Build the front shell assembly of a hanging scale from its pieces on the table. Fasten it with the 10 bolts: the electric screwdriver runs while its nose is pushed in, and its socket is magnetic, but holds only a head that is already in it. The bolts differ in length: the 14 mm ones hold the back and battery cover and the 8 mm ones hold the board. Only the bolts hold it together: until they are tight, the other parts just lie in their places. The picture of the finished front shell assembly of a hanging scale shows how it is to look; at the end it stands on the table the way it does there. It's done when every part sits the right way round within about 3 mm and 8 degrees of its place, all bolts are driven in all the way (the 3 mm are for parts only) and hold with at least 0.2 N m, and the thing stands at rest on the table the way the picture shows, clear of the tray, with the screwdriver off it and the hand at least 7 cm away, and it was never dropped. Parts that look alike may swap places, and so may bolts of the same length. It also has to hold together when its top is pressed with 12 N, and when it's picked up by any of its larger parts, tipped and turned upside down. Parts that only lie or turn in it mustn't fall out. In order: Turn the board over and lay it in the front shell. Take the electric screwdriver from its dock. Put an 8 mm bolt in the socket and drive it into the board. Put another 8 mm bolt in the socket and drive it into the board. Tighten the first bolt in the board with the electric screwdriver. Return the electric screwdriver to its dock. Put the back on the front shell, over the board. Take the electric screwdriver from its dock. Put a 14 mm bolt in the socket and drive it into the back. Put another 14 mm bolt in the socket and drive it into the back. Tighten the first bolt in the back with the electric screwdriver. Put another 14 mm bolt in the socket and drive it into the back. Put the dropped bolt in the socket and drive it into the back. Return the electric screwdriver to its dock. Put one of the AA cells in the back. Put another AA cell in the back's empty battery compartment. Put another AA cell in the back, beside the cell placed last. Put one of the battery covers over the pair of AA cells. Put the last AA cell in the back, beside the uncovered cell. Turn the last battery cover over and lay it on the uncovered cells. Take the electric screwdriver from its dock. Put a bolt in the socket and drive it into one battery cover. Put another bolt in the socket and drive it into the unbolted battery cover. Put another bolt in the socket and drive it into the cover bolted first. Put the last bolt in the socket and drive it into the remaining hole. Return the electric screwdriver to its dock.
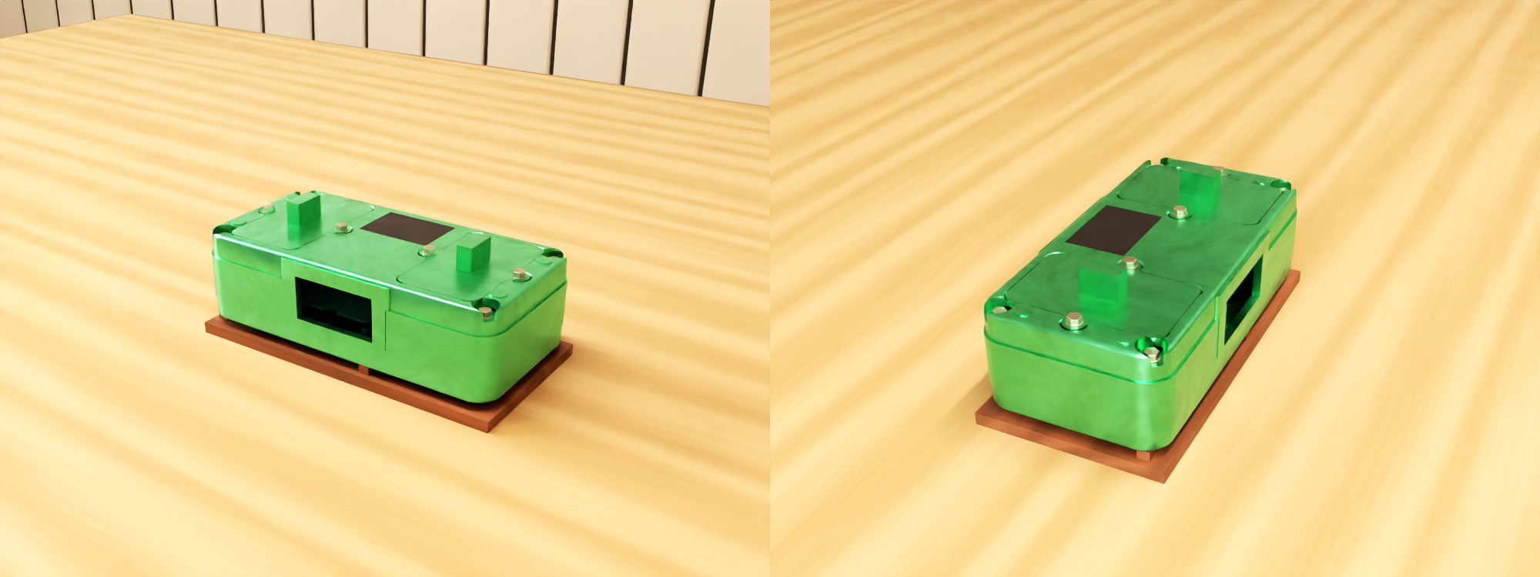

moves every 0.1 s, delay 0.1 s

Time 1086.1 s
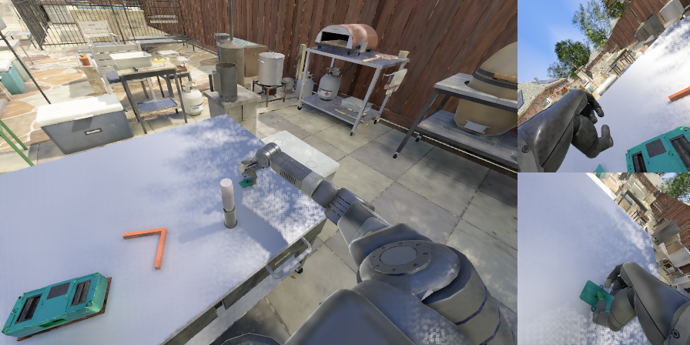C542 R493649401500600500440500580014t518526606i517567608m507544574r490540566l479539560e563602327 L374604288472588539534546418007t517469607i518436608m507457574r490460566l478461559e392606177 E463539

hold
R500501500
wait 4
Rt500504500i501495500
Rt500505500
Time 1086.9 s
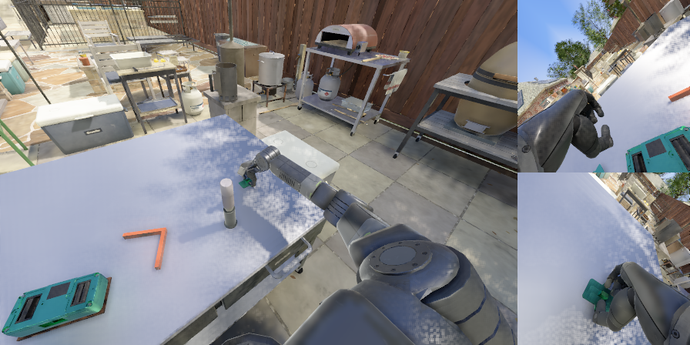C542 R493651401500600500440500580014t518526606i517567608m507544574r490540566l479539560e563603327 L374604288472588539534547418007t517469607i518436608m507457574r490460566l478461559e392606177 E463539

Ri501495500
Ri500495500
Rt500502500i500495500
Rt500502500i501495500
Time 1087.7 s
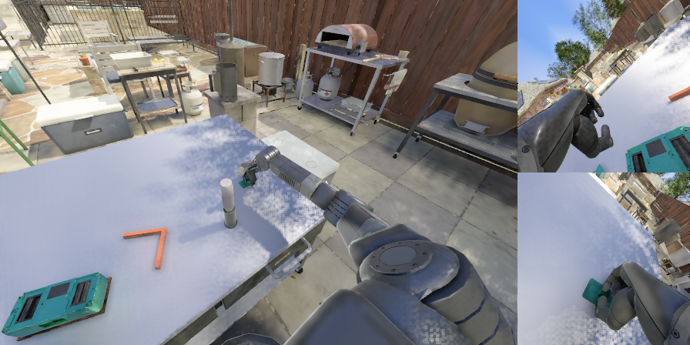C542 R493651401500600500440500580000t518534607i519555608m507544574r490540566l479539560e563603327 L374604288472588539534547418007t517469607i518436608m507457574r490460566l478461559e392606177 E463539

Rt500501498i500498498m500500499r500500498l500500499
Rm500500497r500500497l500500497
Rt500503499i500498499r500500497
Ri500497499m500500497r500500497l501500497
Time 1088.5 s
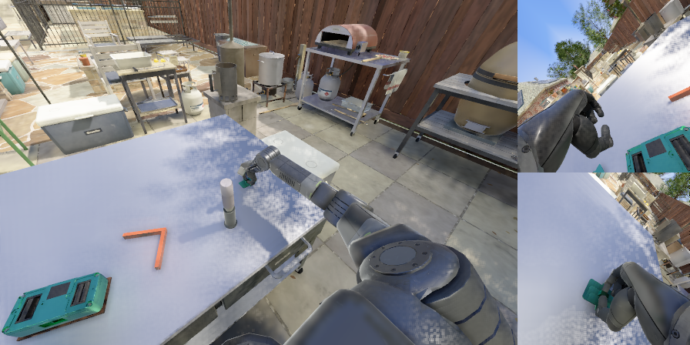C542 R493651401500600500440500580000t517535606i519554608m507544569r490540561l479540556e563603327 L374604288472588539534547418007t517469607i518436608m507457574r490460566l478461559e392606177 E463539

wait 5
Rm500500499
hold
hold
hold
hold
R500496499
R500490499
R500479499
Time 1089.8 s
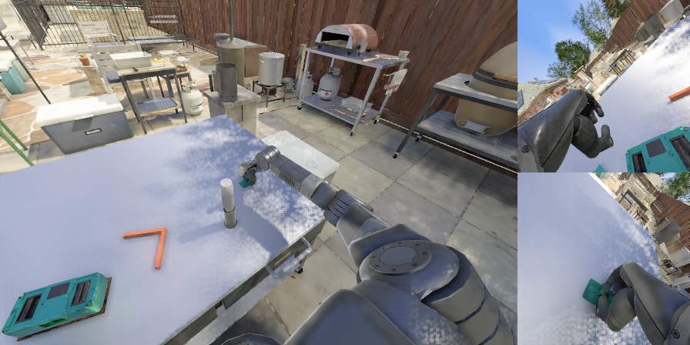C542 R493650401500600500440500580000t517535606i519554608m507544567r490541560l478541555e563603326 L374604288472588539534547418007t517469607i518436608m507457574r490460566l478461559e392606177 E463539

R500469499
R499461496
R497458493500498500500
R492454489500496500500 L499500498
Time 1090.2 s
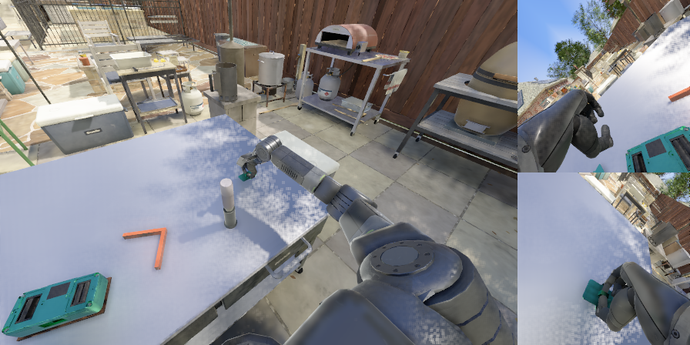C542 R493638400500600500440499580000t517535606i519554608m507544567r490541560l478541555e564600328 L374604288472588539534547418007t517469607i518436608m507457574r490460566l478461559e392606177 E463539

R488451484499494500500
R486447481499492500500 L499499499
R485447479500491500500
R484448476500491500500
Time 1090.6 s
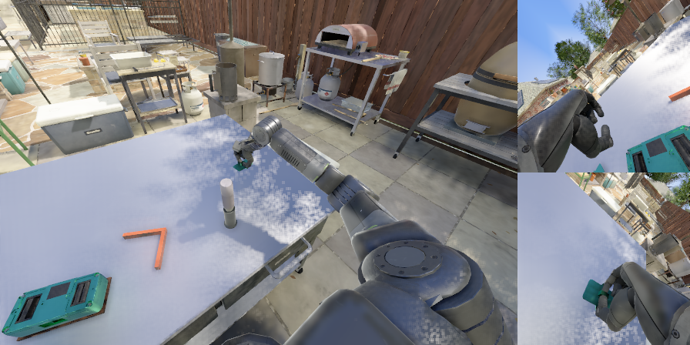C542 R488619394500600500433500574000t517535606i519554608m507544567r490541560l478541555e565594331 L374604288472588539534547418007t517469607i518436608m507457574r490460566l478461559e392606177 E463539

R481451472500490500500 L499499499
R476462466499487499500
R469477459499484499500
R465489455500482500500
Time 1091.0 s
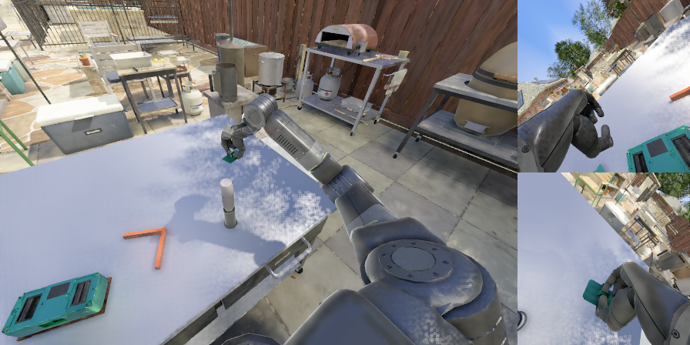C542 R479601382500600500422500562000t517535606i519554608m507544567r490541560l478541555e561589335 L374604288472588539534547418007t517469607i518436608m507457574r490460566l478461559e392606177 E463539

R464495453500481500500
R464497452499481500500 L500498500
R463499453499481500500i501497498
R463500453500481500500 L500499499
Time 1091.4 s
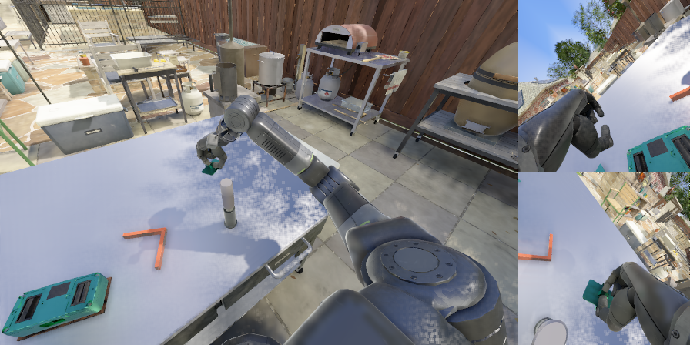C542 R465599364500600500408500540000t517535606i519554608m507544567r490541560l478541555e553591336 L374604288472588539534547418007t517469607i518436608m507457574r490460566l478461559e392606177 E463539

R464500453500481500500
R465498453500482501500 L500499499
R465498452499481501500
R465498452500481500500
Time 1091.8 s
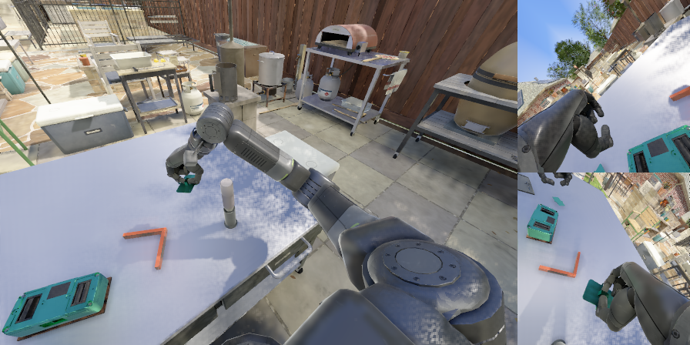C542 R452600347500600500402500518000t517535606i519554608m507544567r490541560l478541555e541593336 L373604288472588539534546418007t517469607i518436608m507457574r490460566l478461559e392605177 E463539

R465499453500482500500
R466505453500482500500
R468513455499482500500 L501499500
R471520459499483501500
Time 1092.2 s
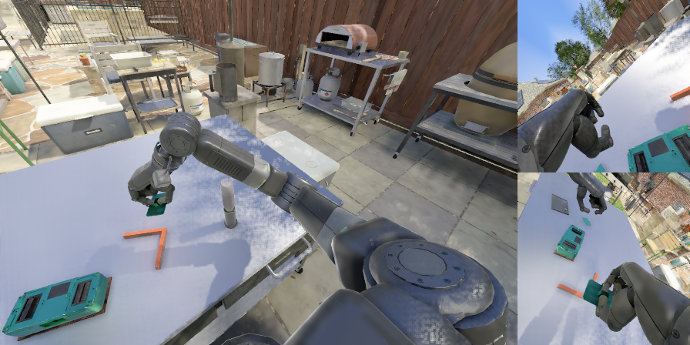C542 R436601326501600501401501489000t517535606i519554608m507544567r490541560l478541555e527593334 L373604288472588539534546418007t517469607i518436608m507457574r490460566l478461559e392605177 E463539

R474524464500486501500
R479522471500489501500 L501498500
R487515481500493500500
R494508490500496500500
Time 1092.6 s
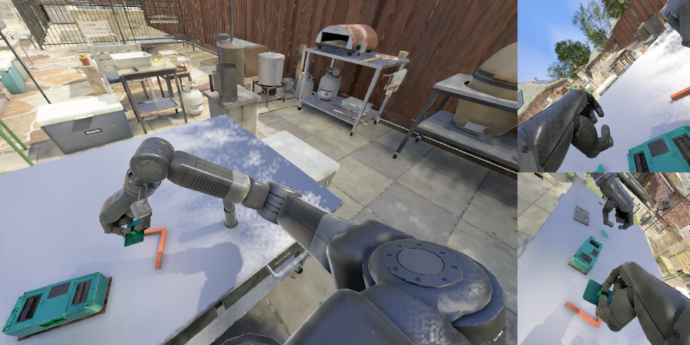C542 R426610313500600500405500470000t517535606i519554608m507544567r490541560l478541555e517597328 L373604288472588539534547418007t517469607i518436608m507457574r490460566l478461559e392606177 E463539

R499503496
hold
R501499500500500501500
hold
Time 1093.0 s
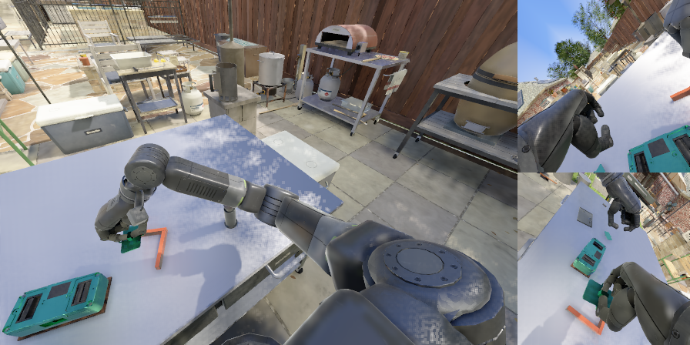C542 R425612311501600500405501468000t517535606i519554608m507544567r490541560l478541555e515598327 L373604288472588539534547418007t517469607i518436608m507457574r490460566l478461559e392605177 E463539

hold
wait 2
B500504500
B500515500
B501529500
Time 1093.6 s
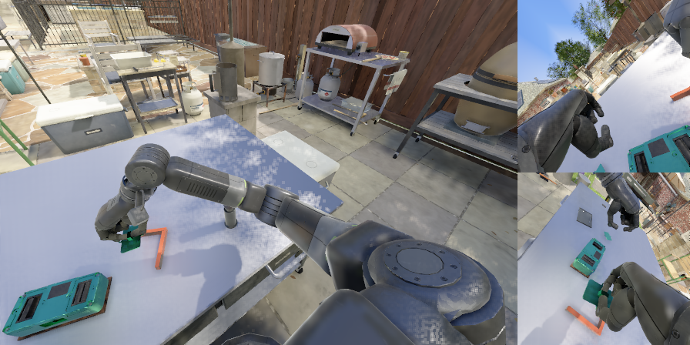C542 R425612311500600500405500468000t517535606i519554608m507544567r490541560l478541555e515598327 L373604288472588539534547418007t517469607i518436608m507457574r490460566l478461559e392605177 E463539

B501541500
B501549500
B501553500
L501499499 B501551500
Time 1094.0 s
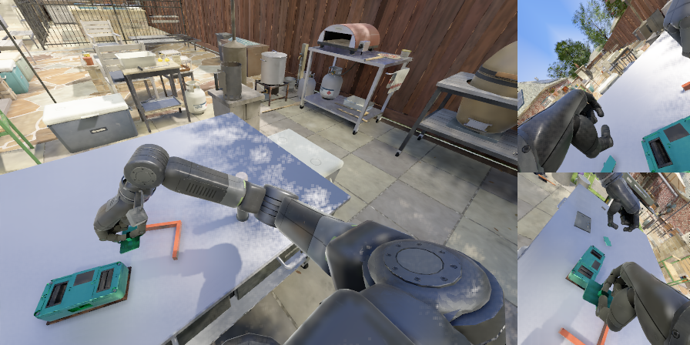C542 R424612311500600500405500468000t517535606i519554608m507544567r490541560l478541555e512598325 L373604287472588538534546418007t517469607i518436608m507457574r490460566l478461559e389605174 E463539

B501545500
B500534500
Rt501501499 B500521500
hold
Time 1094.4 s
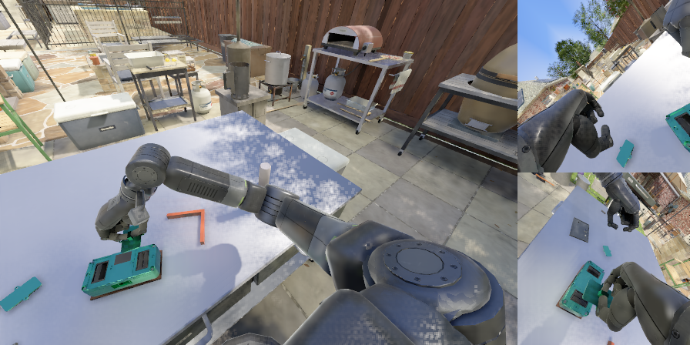C542 R426612312500600501405501468000t517535606i519554608m507544567r490541560l478541555e517598328 L374604288473588539534547418007t517469607i518436608m507457574r490460566l478461559e394606178 E463539

Rt501501500
hold
hold
hold
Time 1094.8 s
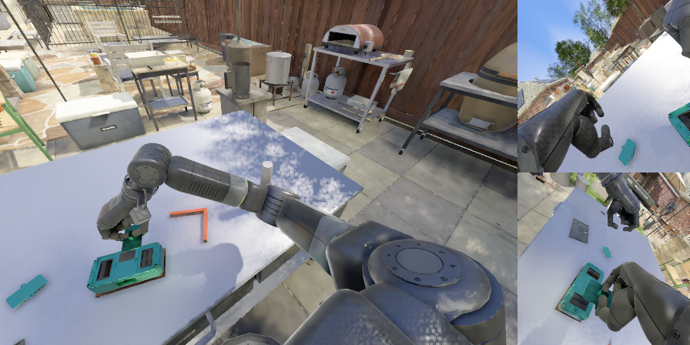C542 R425612312500600500405500468000t518534606i519554608m507544567r490541560l478541555e516598327 L374604288472588539534547418007t517469607i518436608m507457574r490460566l478461559e392606177 E463539

Rt500502499
hold
hold
hold
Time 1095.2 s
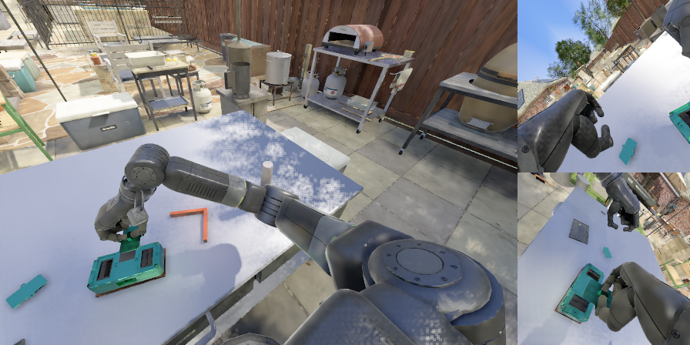C542 R425612311500600500405500468000t518534606i519554608m507544567r490541560l478541555e516598327 L373604288472588539534547418007t517469607i518436608m507457574r490460566l478461559e392605177 E463539

hold
hold
hold
hold
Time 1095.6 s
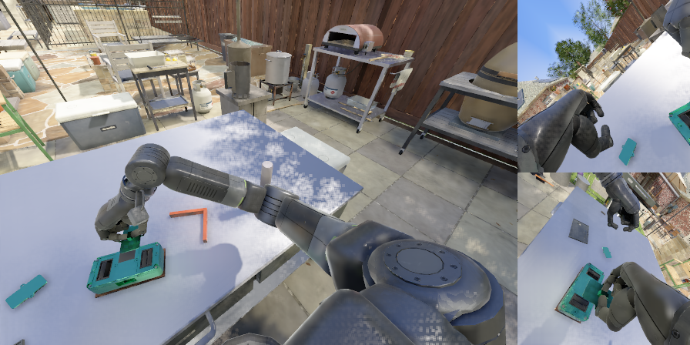C542 R425612311500600500405500468000t518534606i519554608m507544567r490541560l478541555e515598327 L373604288472588539534547418007t517469607i518436608m507457574r490460566l478461559e392605177 E463539

hold
R502500500
R502504500
R502510499
R503520499
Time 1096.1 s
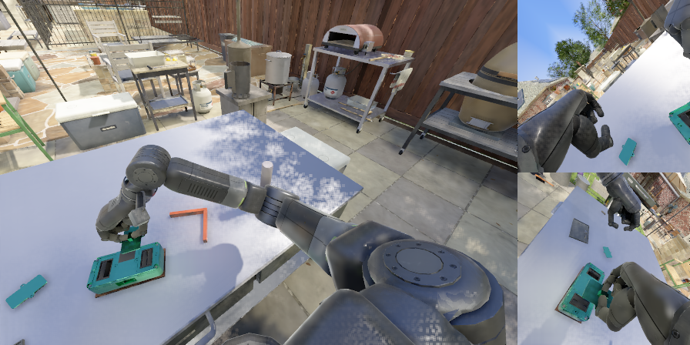C542 R425613311500600500405500468000t518534606i519554608m507544567r490541560l478541555e516598327 L373604288472588539534547418007t517469607i518436608m507457574r490460566l478461559e392605177 E463539

R504528499
R504532498500499500500
R503529497
R503521498
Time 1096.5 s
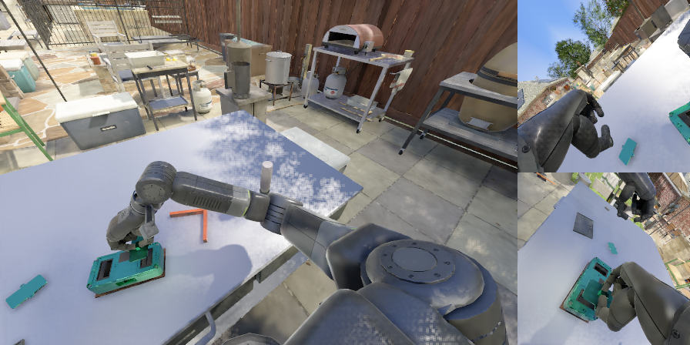C542 R426624311500600500406500467000t518534606i519554608m507544567r490541560l478541555e519603325 L373604288472588539534547418007t517469607i518436608m507457574r490460566l478461559e392605177 E463539

R502512499
R502505500
hold
hold
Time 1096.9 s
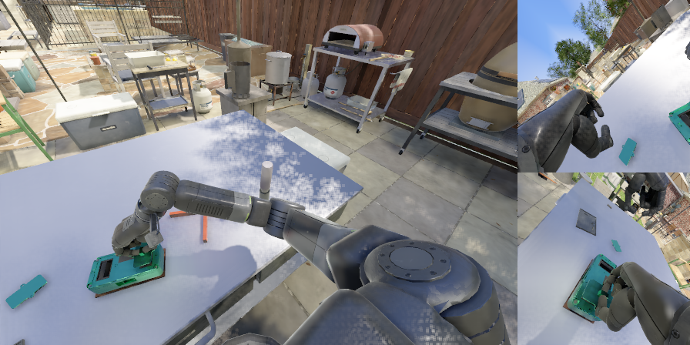C542 R426629310500600500406500467000t518534606i519554608m507544567r490541560l478541555e521606323 L373604288472588539534547418007t517469607i518436608m507457574r490460566l478461559e392605177 E463539

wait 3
E506502
E526507
E558516
E591525
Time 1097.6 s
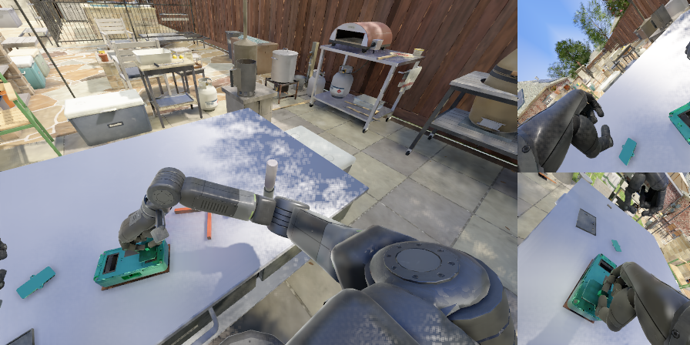C543 R431629314500600500404500472000t518534606i519554608m507544567r490541560l478541555e526606322 L376604294474588540530547417007t517469607i518436608m507457574r490460566l478461559e390605183 E466540

E615532
E623534
E612531
E584524
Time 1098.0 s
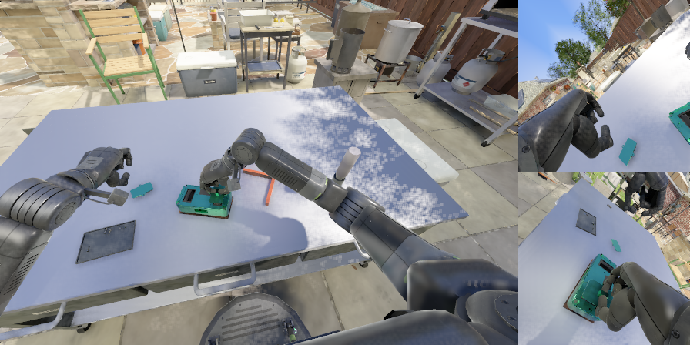C551 R476626337500600500402500518000t518534606i519554608m507544567r490541560l478541555e565603302 L419601344495588547490547412007t517469607i518436608m507457574r490460566l478461559e381602238 E493547

E550514
hold
hold
hold
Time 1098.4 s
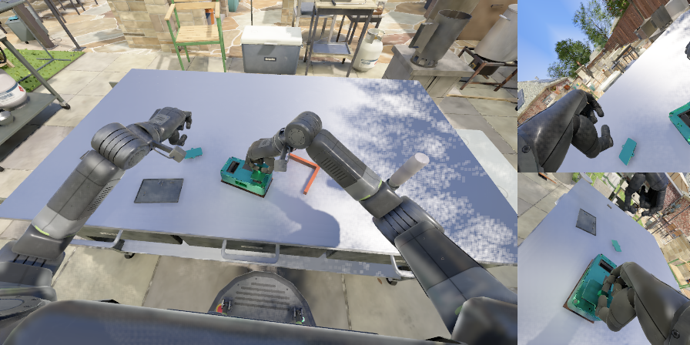C554 R501625341500600500408500540000t518534606i519554608m507544567r490541560l478541555e579601286 L446600360506588547470547417007t517469607i518436608m507457574r490460566l478461559e386601266 E506551

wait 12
R501500499
R500502499500501501500
R500506499501501502500
R500511500502502503500
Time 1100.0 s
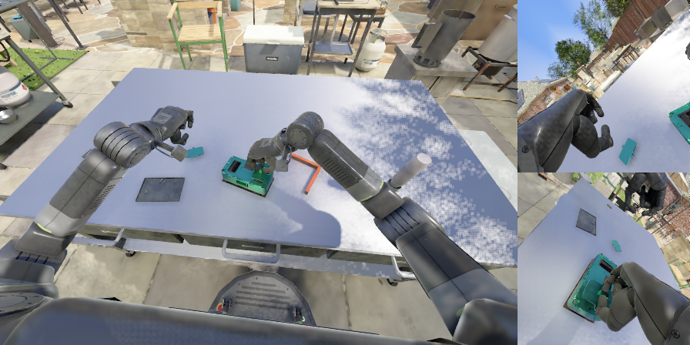C554 R501626341500600500409500541000t518534606i519554608m507544567r490541560l478541555e579602286 L447600360506588547470547417007t517469607i518436608m507457574r490460566l478461559e386601266 E506551

R500513500
R500512500501501502500
R500507499
hold
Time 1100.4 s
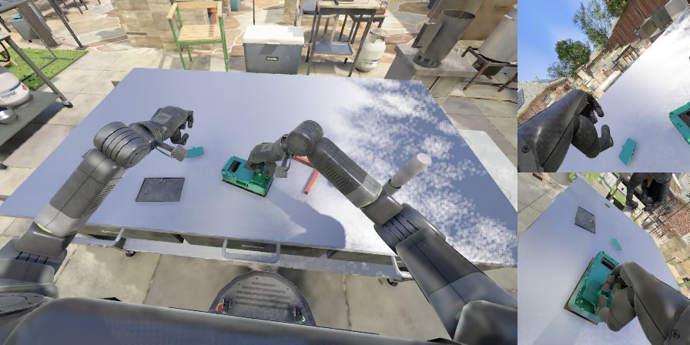C554 R501630341497600502409497542000t518534606i519554608m507544567r490541560l478541555e580605283 L447600360506588547470547417007t517469607i518436608m507457574r490460566l478461559e386601266 E506551

R501500499
hold
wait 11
R500501499
R500502499501500500500
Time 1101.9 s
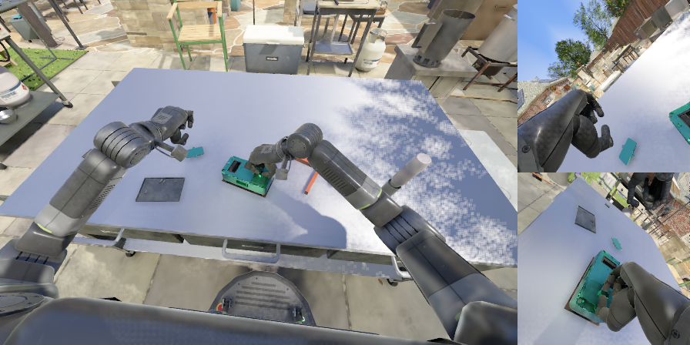C554 R501631341497600502409496542000t518534606i519554608m507544567r490541560l478541555e580605282 L447600360506588547470547417007t517469607i518436608m507457574r490460566l478461559e386601266 E506551

hold
hold
hold
Rt499502499
hold
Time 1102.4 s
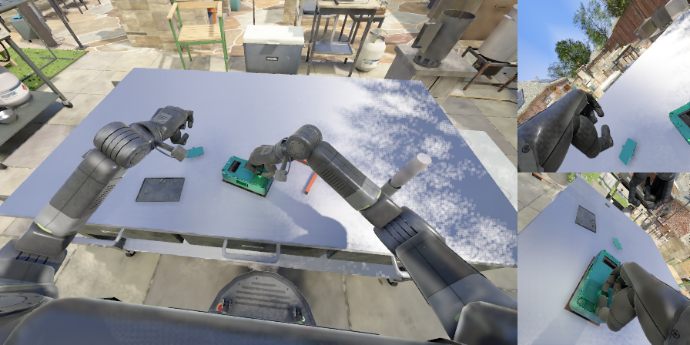C554 R501632341497600503409496542000t518534606i519554608m507544567r490541560l478541555e580606282 L447600360506588547470547417007t517469607i518436608m507457574r490460566l478461559e386601266 E506551

hold
Rt500502499
hold
R501500500
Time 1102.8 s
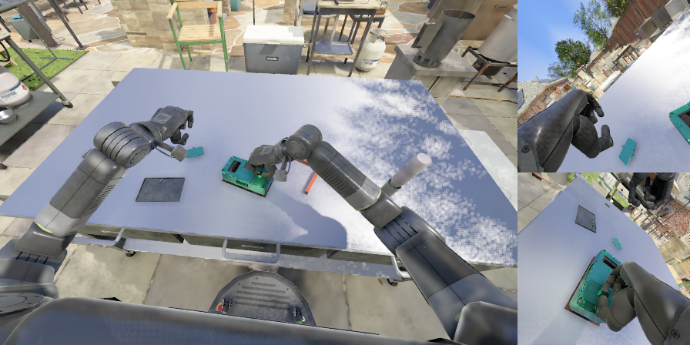C554 R501632341497600503409496542000t517535606i519554608m507544567r490541560l478541555e580606282 L447600360506588547470547417007t517469607i518436608m507457574r490460566l478461559e386601266 E506551

hold
R501501499
hold
hold
R502500499500499500500
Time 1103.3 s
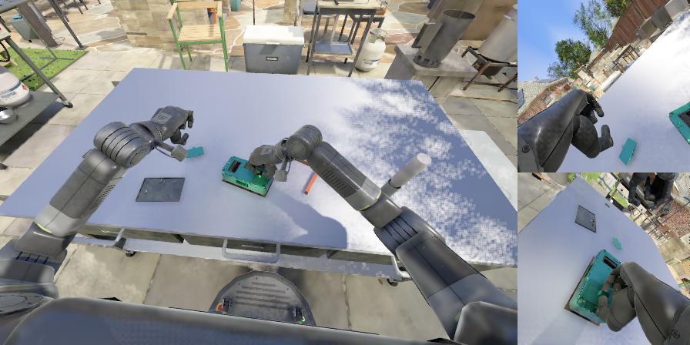C554 R501633341497600503409496542000t517535606i519554608m507544567r490541560l478541555e580606282 L447600360506588547470547417007t517469607i518436608m507457574r490460566l478461559e386601266 E506551

R502500500500498500500
R501500500500499500500
R500500500500501500500
R499500500500503500500
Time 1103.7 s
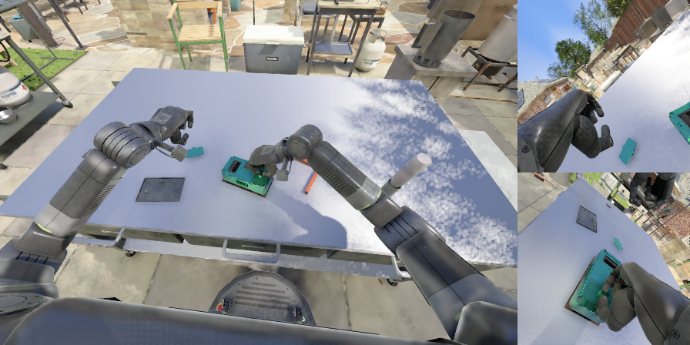C554 R501633341497600503409496541000t518535606i519554608m507544567r490541560l478541555e580605282 L447600360506588547470547417007t517469607i518436608m507457574r490460566l478461559e386601266 E506551

R499500499500504500500
R499499498500501500500i500498499
R499499498500498501500
R500499498500497501500t501502499
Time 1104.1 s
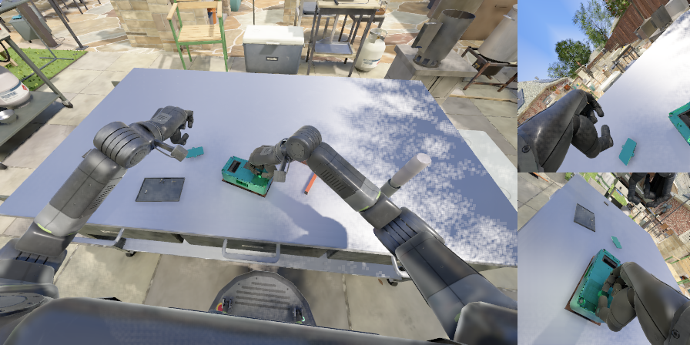C554 R500633341497600503410496544000t517535606i519554608m507544567r490541560l478541555e580606282 L447600360506588547470547417007t517469607i518436608m507457574r490460566l478461559e386601266 E506551

R501500498500497500500
hold
R501499499500501500500
R501500500
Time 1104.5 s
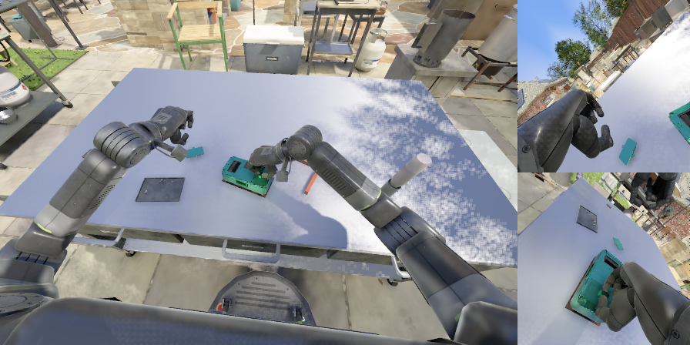C554 R501633341497600503409496541000t518535606i519554608m507544567r490541560l478541555e580606282 L447600360506588547470547417007t517469607i518436608m507457574r490460566l478461559e386601266 E506551

R500500500
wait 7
R500499499t500501500i500499500
Rt500499500i500501500
Rt500498500i500502500
Rt500498500i500502500
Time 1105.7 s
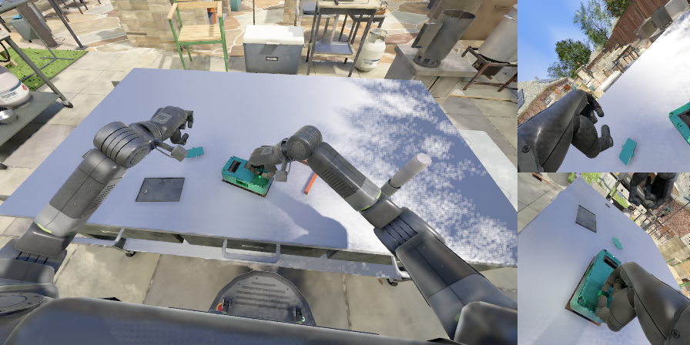C554 R500633341496600503409495542000t518534606i519554608m507544567r490541560l478541555e580606282 L447600360506588547470547417007t517469607i518436608m507457574r490460566l478461559e386601266 E506551

Rt500497500i499503500
Rt500494501i499507500m500500501r500500501l500500501
Rt500491501i499510500m500500504r500500502l500500502
Rt499493501i499508500m500500502r500501503
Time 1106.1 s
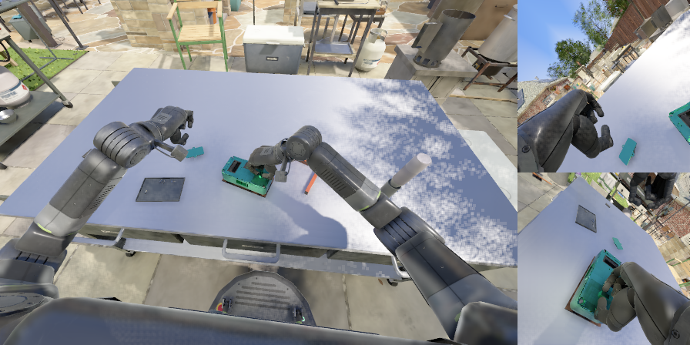C554 R500633341496600503409495542006t518530606i518558608m507544567r490541560l478541555e580606282 L447600360506588547470547417007t517469607i518436608m507457574r490460566l478461559e386601266 E506551

R502499500t499495500m499500505r500500503l500500502
hold
Rm500500504r500500502l500500501
R501498499r500500502l500500501
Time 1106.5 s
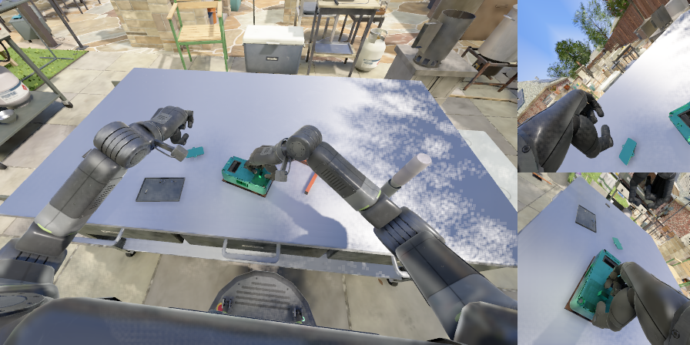C554 R501633341496600503409496542016t517523607i517566608m506543572r490541563l478540557e580606282 L447600360506588547470547417007t517469607i518436608m507457574r490460566l478461559e386601266 E506551

R501495499t500501500m500500501r500499502l501499502
R501490499
R500483499t500503500
R500476498t500504500
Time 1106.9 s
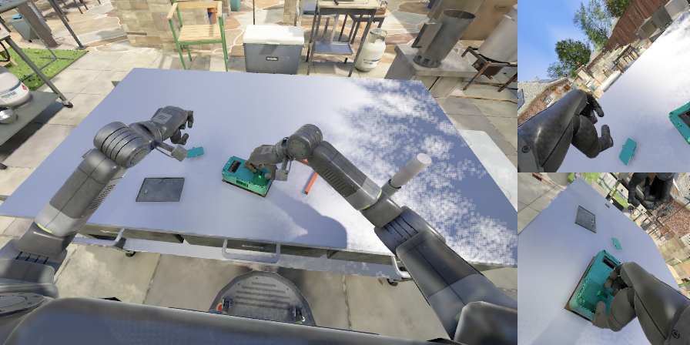C554 R501632341496600503409496542016t517524607i517566608m506543574r490540566l479540559e580605282 L447600360506588547470547417007t517469607i518436608m507457574r490460566l478461559e386601266 E506551

R500472498
R500472499
R501478499
R501486499
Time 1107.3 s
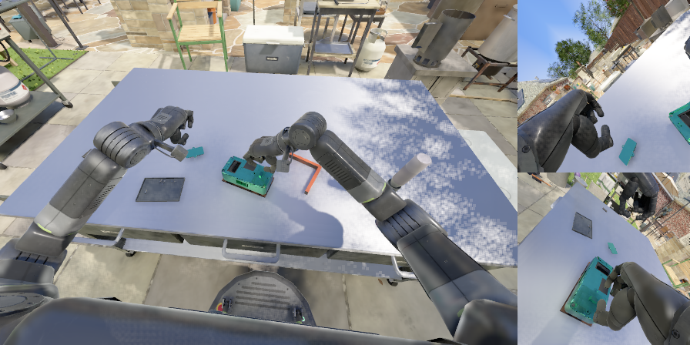C554 R500622341496600503409495542013t517527607i517566608m506543574r490540566l479539559e580602285 L447600360506588547470547417007t517469607i518436608m507457574r490460566l478461559e386601266 E506551

R501493500
hold
hold
hold
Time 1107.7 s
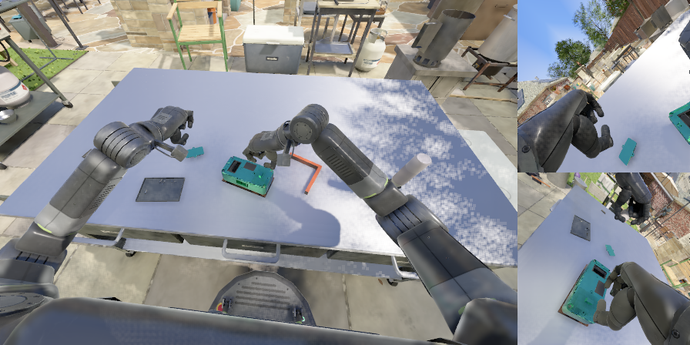C554 R501618341496600503409495542012t517527607i517566608m506543574r490540566l479539559e580600287 L447600360506588547470547417007t517469607i518436608m507457574r490460566l478461559e386601266 E506551

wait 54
Lt500503500i500498500
R504498499501502500500 L499500499500498500500t500506500i500495499
R508497499501503501500 L496502500499496499500
R516495499502506501500 L489505501498492498500
R523493499504508502500 L483509502496488497500
